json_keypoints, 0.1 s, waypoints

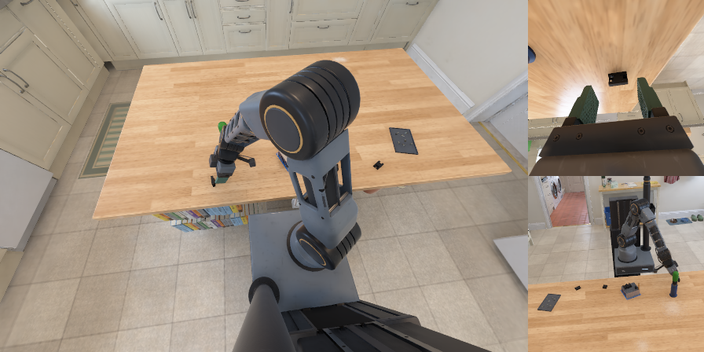R 348 293 65, -7 42 -91, -99 -17 -1, 62. Base. Camera 4 160 653, 47 -5 -88, -11 -99 0
{"arm": {"points": [355.6, 243.1, 173.4, 388.1, 299.8, 64.8, 307.3, 286.1, 64.4]}, "base": [0.0, 0.0, 0.000]}

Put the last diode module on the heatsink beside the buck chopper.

{"arm": {"points": [356.6, 244.7, 169.9, 389.2, 301.9, 61.5, 308.3, 288.3, 61.0]}, "base": [0.4, 0.0, -0.001]}
